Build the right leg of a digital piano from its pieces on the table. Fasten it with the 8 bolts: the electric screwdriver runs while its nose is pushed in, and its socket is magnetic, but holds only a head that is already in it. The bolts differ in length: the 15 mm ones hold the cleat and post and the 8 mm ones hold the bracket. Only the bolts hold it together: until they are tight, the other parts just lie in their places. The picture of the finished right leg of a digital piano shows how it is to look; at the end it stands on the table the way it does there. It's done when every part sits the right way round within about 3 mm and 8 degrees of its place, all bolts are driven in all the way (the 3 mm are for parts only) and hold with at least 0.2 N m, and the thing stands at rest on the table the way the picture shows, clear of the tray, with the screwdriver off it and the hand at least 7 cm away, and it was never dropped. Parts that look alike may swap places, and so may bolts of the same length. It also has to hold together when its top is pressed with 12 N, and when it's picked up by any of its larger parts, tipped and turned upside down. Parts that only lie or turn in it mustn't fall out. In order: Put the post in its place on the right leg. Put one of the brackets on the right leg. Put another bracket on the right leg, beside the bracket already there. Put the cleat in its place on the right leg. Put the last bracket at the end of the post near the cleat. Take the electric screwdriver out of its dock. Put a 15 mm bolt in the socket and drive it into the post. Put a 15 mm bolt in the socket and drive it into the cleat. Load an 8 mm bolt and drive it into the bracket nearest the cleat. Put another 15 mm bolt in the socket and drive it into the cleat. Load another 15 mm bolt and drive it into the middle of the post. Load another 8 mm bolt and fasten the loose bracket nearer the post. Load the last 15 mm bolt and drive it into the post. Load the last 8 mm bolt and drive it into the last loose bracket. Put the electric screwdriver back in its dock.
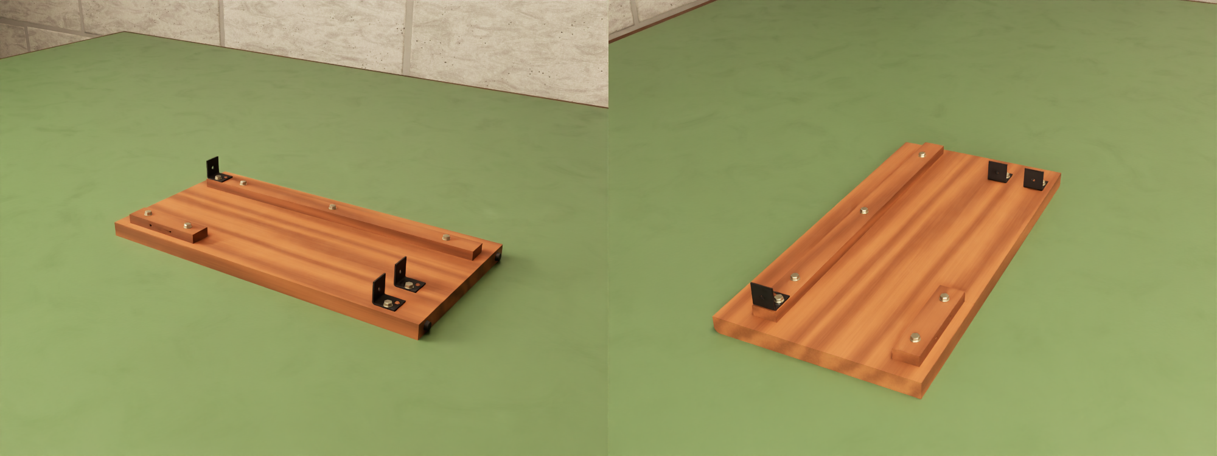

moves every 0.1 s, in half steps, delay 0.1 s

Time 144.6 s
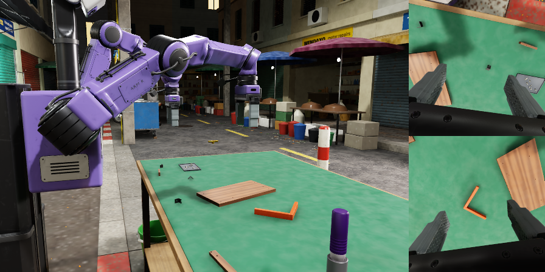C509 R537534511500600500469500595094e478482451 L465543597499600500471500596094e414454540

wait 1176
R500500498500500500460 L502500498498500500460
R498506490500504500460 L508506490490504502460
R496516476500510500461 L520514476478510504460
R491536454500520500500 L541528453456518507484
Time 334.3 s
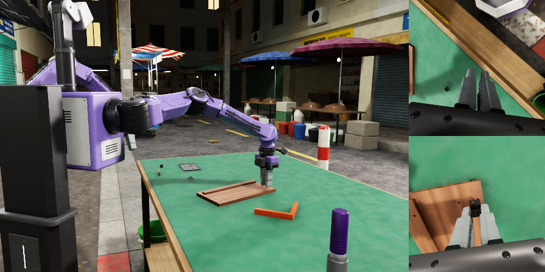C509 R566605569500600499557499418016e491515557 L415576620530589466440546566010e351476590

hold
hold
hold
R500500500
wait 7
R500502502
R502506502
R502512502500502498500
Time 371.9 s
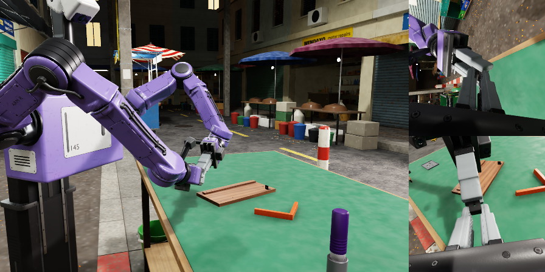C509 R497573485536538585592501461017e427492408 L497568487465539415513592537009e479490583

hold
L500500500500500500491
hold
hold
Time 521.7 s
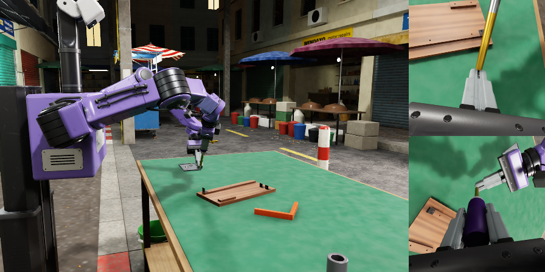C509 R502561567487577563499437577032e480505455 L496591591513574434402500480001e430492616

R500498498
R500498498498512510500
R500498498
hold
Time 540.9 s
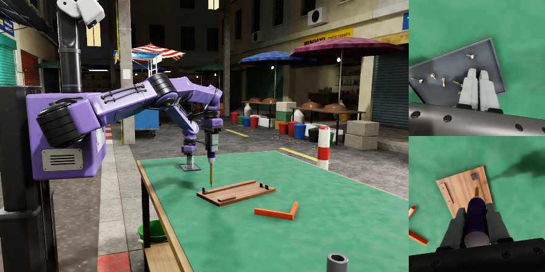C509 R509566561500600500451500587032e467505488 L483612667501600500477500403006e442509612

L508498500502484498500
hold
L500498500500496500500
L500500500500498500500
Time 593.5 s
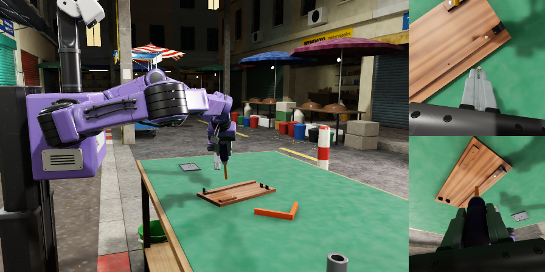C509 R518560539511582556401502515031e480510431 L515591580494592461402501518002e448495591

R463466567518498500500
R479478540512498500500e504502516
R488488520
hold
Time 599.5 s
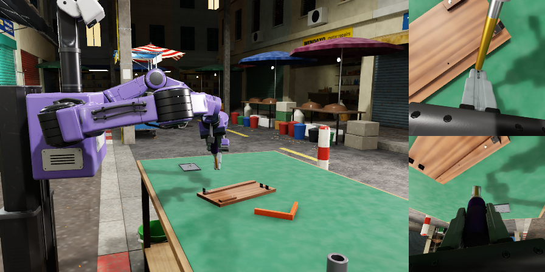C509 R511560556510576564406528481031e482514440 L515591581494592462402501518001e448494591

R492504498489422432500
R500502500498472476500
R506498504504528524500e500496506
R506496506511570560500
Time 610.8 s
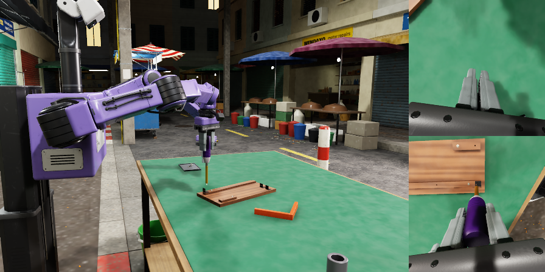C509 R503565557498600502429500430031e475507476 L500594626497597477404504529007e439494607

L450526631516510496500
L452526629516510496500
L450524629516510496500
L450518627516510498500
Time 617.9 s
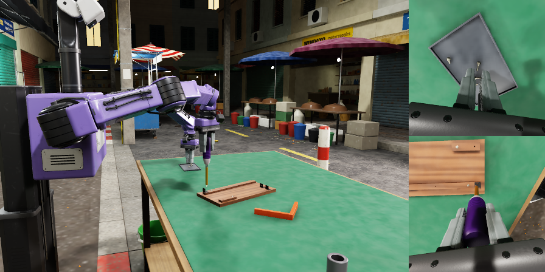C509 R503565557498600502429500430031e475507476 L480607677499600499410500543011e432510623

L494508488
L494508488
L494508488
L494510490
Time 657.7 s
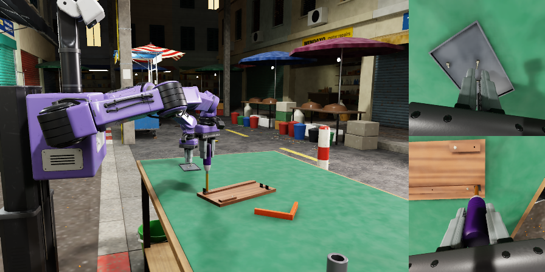C509 R504572556498600502429500430031e476510476 L479606675500600499410500543009e431507623

R496500502
R494502500
R496502498
R498502498
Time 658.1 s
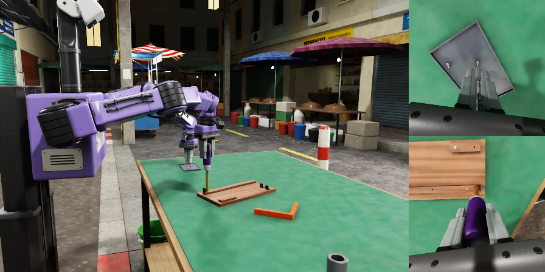C509 R503572556499600501429500430031e476510476 L479606675500600499410500543009e431507623

hold
R500502502
R500504502
R498506504
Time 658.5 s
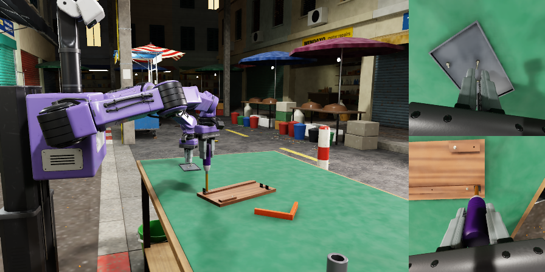C509 R503572556499600502429500430031e476510476 L479606675500600499410500543009e431507623

R498508502
R498510500
hold
R500508500
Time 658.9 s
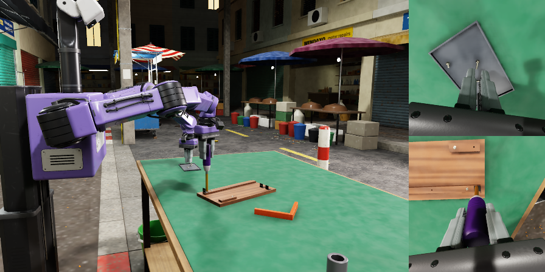C509 R503572556499600501429500430031e476510476 L479605675500600499410500543009e431507623

R500508502
hold
hold
hold
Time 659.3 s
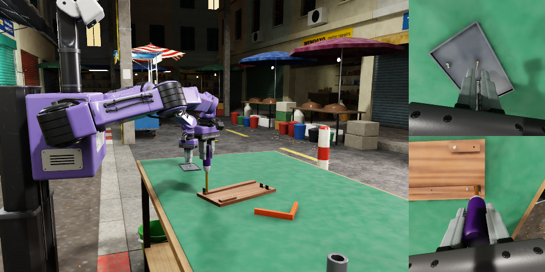C509 R503573556499600501429500430031e476510476 L479605675500600499410500543009e431507623

R500508500
hold
hold
R502508500
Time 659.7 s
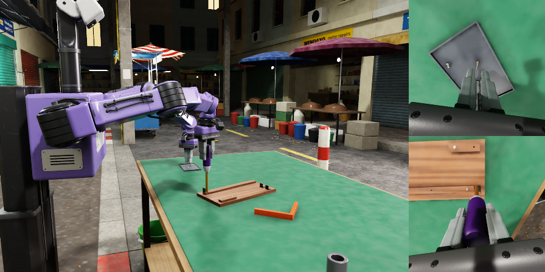C509 R503573556499600502429500430031e476510476 L479605675500600499410500543009e431507623

hold
hold
hold
R498508502
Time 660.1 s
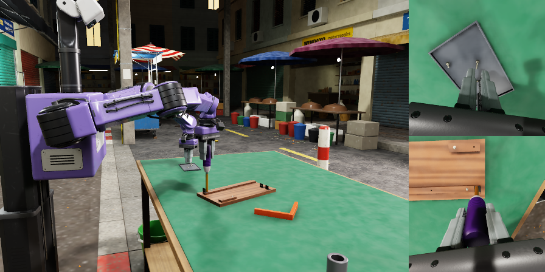C509 R503573556498600502429500430031e476511476 L479605675500600499410500543009e431507623

hold
hold
hold
R500506500
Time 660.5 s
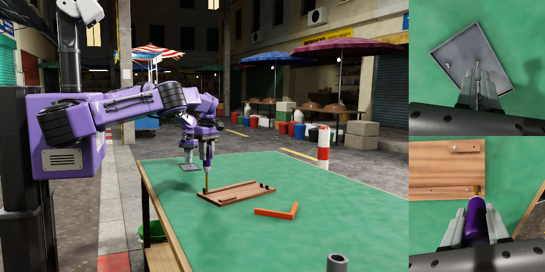C509 R503573556499600501429500430031e476510476 L479605675500600499410500543009e431507623

hold
hold
hold
R500508500
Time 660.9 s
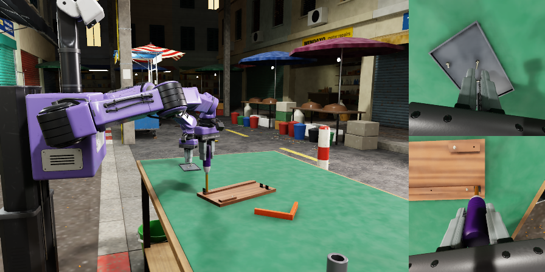C509 R503573556499600502429500430031e476510476 L479605675500600499410500543009e431507623

hold
hold
hold
hold
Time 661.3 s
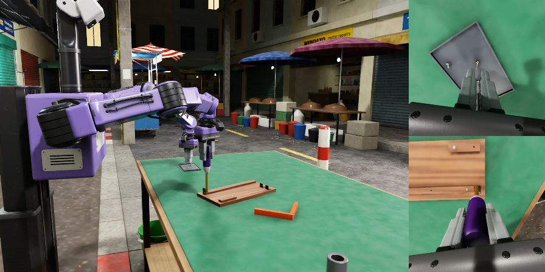C509 R503573556499600502429500430031e476510476 L479605675500600499410500543009e431507623

hold
hold
hold
hold
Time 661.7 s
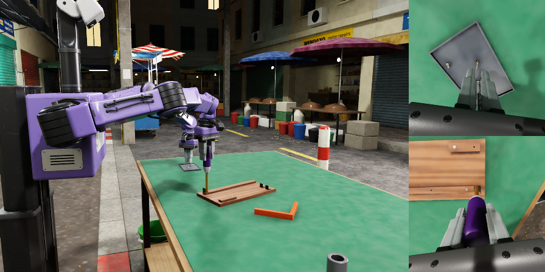C509 R503573556499600502429500430031e476511476 L479605675500600499410500543009e431507623

R502508502
hold
hold
R500508500
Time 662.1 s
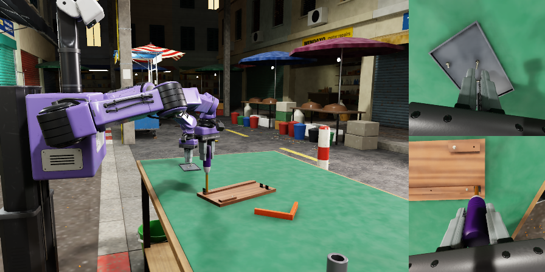C509 R503573556498600502429500430031e476511476 L479605675500600499410500543009e431507623

R500506500
R500504500
R500500500
R500496500
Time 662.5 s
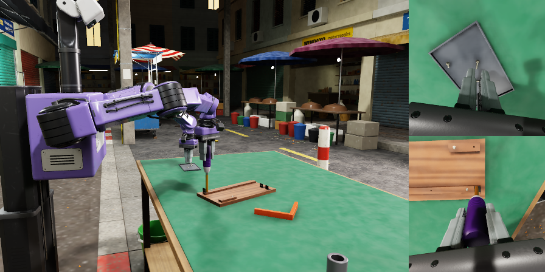C509 R503573556498600502429500430031e476510476 L479605675500600499410500543009e431507623

R500496500
hold
hold
hold
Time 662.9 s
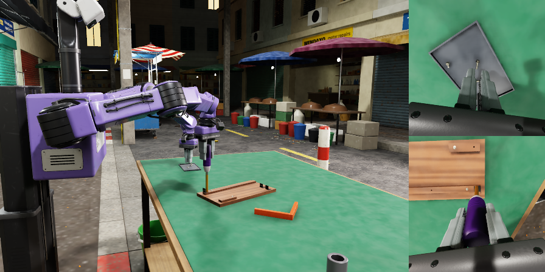C509 R503573556498600502429500430031e476510476 L479606675500600499410500543009e431507623

hold
hold
hold
hold
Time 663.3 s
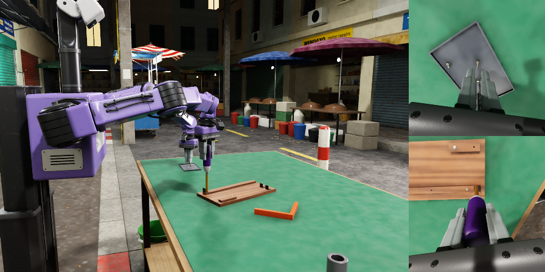C509 R503573556498600502429500430031e476510476 L479605675500600499410500543009e431507623

hold
hold
R502500498504500502500
R504500494506500504500
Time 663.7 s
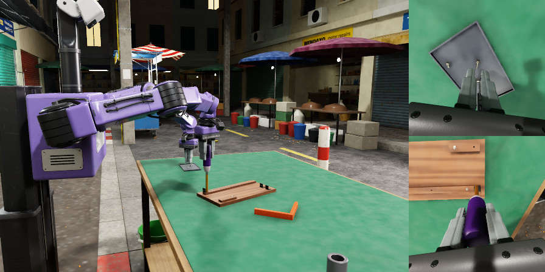C509 R503573556498600502429500430031e476510476 L479605675500600499410500543009e431507623

R510500486514500508500
R516502472522500514500
R521504462530500518500
R525506456534500521500
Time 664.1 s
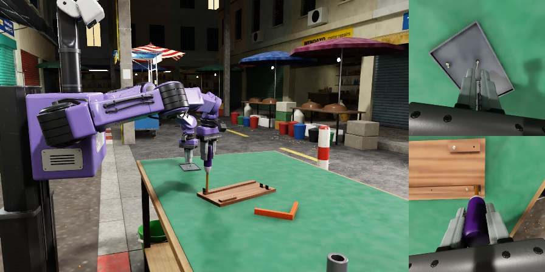C509 R505573554495600508429502430031e478511471 L479606675500600499410500543009e431507623

R527510454536500523500e525546410
R527514456534500523500
R525512460532500522500
R521504466528500518500
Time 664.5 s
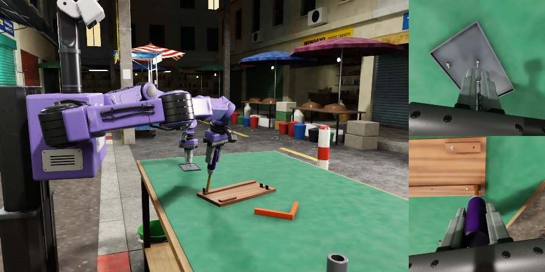C509 R510574546480593531428507431031e483520452 L479606675500600499410500543009e431507623

R518494474520500514500
R512484482
R506484490
hold
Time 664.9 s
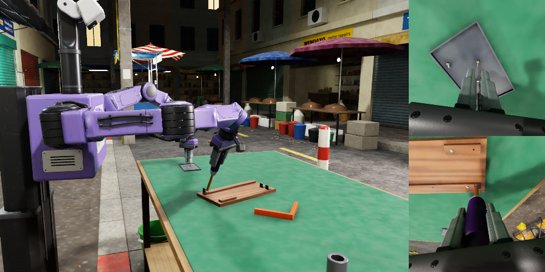C509 R512574542473587541427509432031e483522448 L479605675500600499410500543009e431507623

hold
R500498498
hold
hold
hold
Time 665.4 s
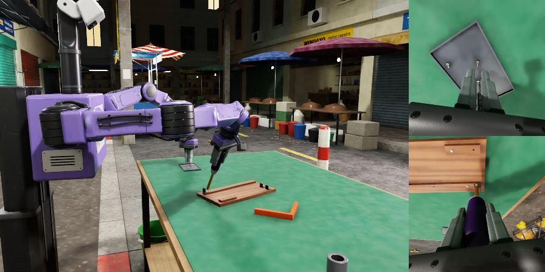C509 R513573541473587541427509432031e483522447 L479606675500600499410500543009e431507623

hold
R500498500502500500500
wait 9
R498494500 L500502500
R500486502 L500508498
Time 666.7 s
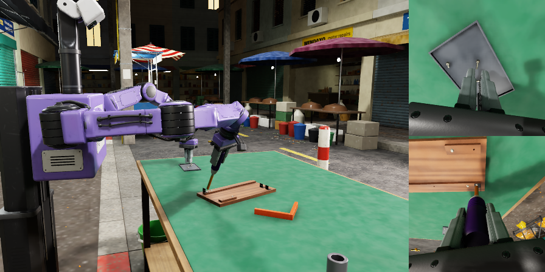C509 R513573541473587541427510432031e483522447 L479606675500600499410500543009e431507623

R496472508 L500518498500498500500
R492458520502502498500 L502528498
R483446538504504496500e498480516 L502532500500496500500
R475438558506506492500 L500532500
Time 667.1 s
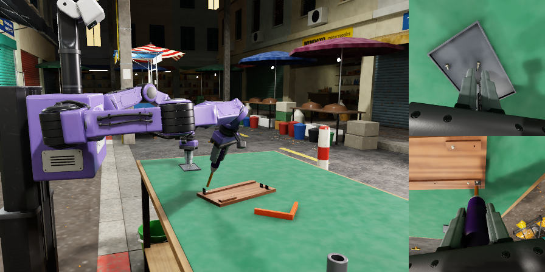C509 R512570543473587542427510432031e483520448 L479608675499600499410500543009e431509623

R465436577508506490500 L498524500
R459434591510508486500 L498516500
R455438595510508486500e493466548 L498508498500500498503
R459440589510508488500 L500504498500500498503
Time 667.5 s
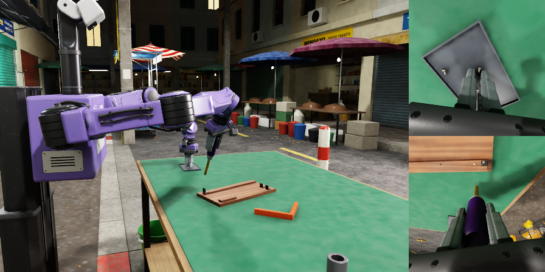C509 R507558556481587546425518436031e482514455 L479612675500600499409500542009e432512623

R467450575508506490500 L500504498500500500489
R477464552506504492500
R486480532504504496500
hold
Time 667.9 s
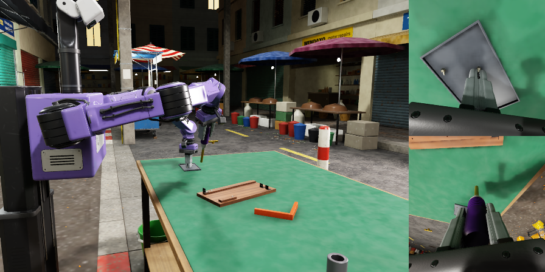C509 R501551568488586550424525439031e480510461 L479612675500600499409500542002e432512623

R498496506
hold
hold
hold
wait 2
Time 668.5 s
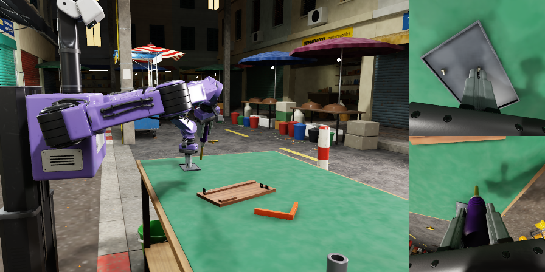C509 R500550569488585551424525440031e480510461 L479612675500600499409500542002e432512623

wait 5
L502498500
L502488500
L502472496
L500450488
L503438466498500500500
L509438438496498498500
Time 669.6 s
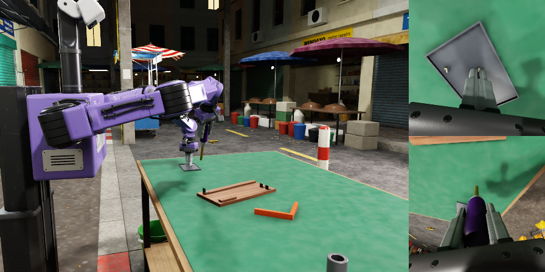C509 R501550569488585551424525440031e480510461 L479608674500600499409500542002e431506622

L515448408488492498500
L518462384478484498500
L522472368466476499500
L524480356456470497500
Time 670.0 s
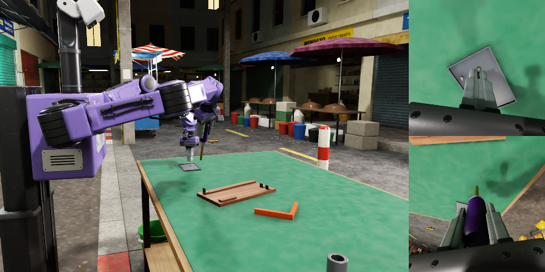C509 R501550569488585551424525440031e480510461 L482600659502600492407504537002e430495617

L524482352448468499500
L524482348444466499500
L526480348444466503500e482498516
L532480346444466505500
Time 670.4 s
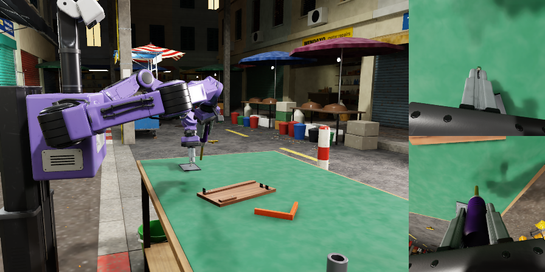C509 R501550569488585551424525440031e480510461 L486597638506595470403512519002e428493617

L534482345442468507500
L534488345442468509500
L532488350442470511500
L530486360446474513500
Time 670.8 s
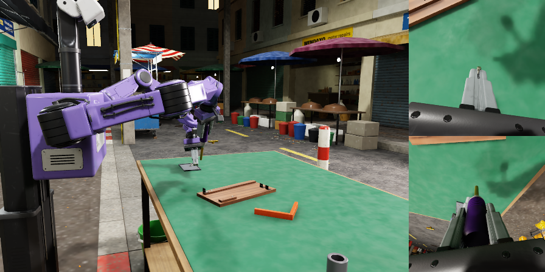C509 R501550569488585551424525440031e480509461 L492594610512579440401511494002e427495620

L524484384454478511500
L517486416464484509500
L509492448476490506500
hold
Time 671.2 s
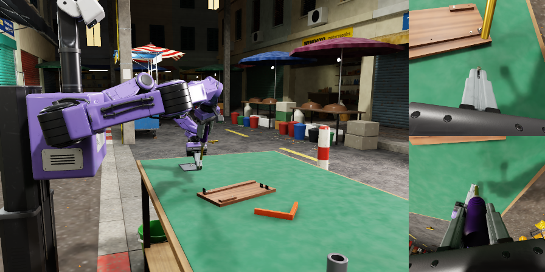C509 R501550569488585551424525440031e480509461 L496592592516563424402502481002e429499621

hold
hold
hold
hold
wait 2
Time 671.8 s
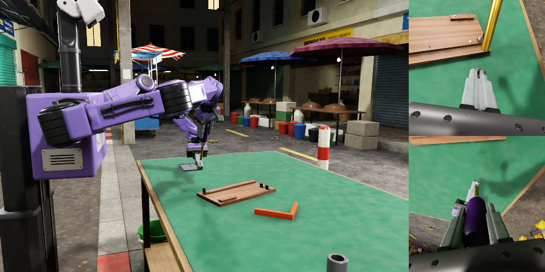C509 R501550569488585551424525440031e480509461 L496592590516561422402500480002e429499621

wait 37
R500500500
R500508504
R500518508
R500532512
R498536514e502524512
R498530512
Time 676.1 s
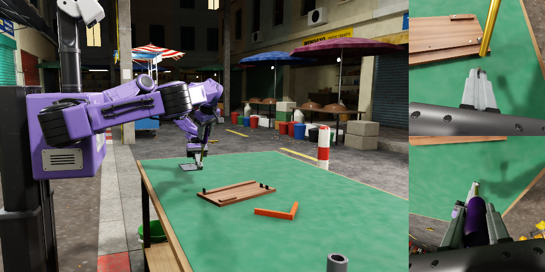C509 R501554570488585551424525440031e480511463 L496592590516561422402500480002e429500621

R498518508
R498508504
R500502502498514508500
R502500502494546526500
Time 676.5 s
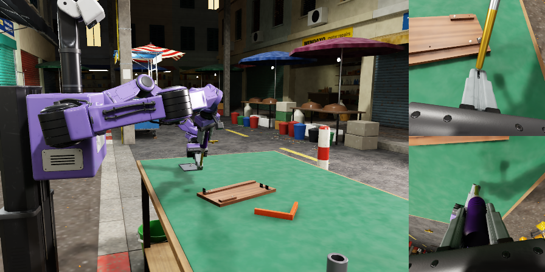C509 R501557572488585551424525440031e481513464 L496592590516561422402500480002e429500621

R504498504491576546500 L500496498
R500498504489596558500e492472506
R500500500487602562500
R502504496487602562500
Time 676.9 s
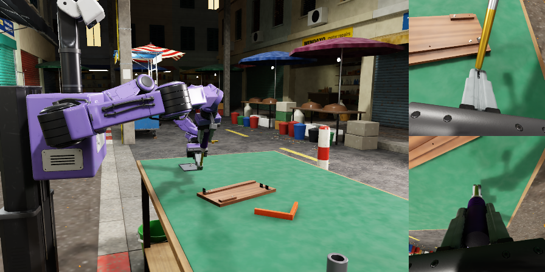C509 R501557572488585551403500476031e479509465 L496592590516561422402500480002e429500621

R504506494491572544500
R506502498498510506500
R500500502506450470500e506520502
R494498504511414446500
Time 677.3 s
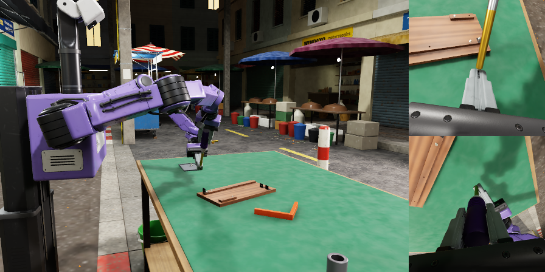C509 R502557572487585551402481508031e479507465 L496591590516561422402500480001e429499621

R490500502513402438500
R492502498515398436500e510534492
R496502498509426454500
R500502500502490494500
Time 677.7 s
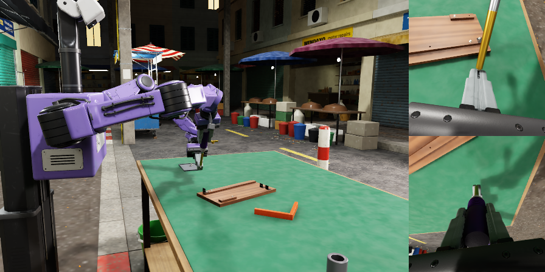C509 R500557572489585551412515455031e480512464 L496591590516561422402500480002e429500621

R504500502492552532500
R506500504489592556500e494476510
R506500504487606564500
R504502502487610566500
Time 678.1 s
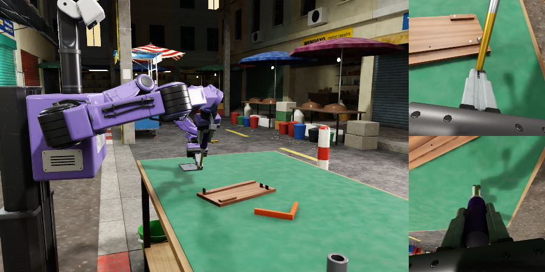C509 R501557572488585551405504470031e480510464 L496591590516561422402500480001e429500621

R504502500489588552500
R502502500496538522500 L500498498
R500500502500496496500
R498498500
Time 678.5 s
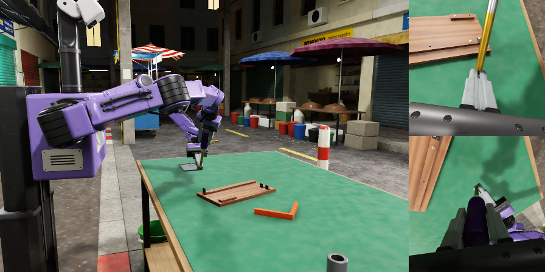C509 R502558572487585551406474520031e478506466 L496592590516561422402500480002e429499621

R500498500502488492500
hold
hold
hold
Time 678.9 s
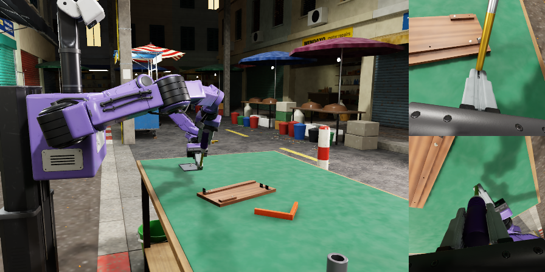C509 R502558572487585551403478513031e478506466 L496591590516561422402500480001e429499621

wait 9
R498498498
R498494498
R498494496
hold
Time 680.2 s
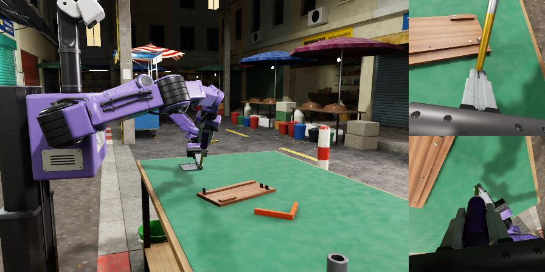C509 R502558572488585551403478513031e478506465 L496591590516561422402500480001e429499621

hold
hold
hold
hold
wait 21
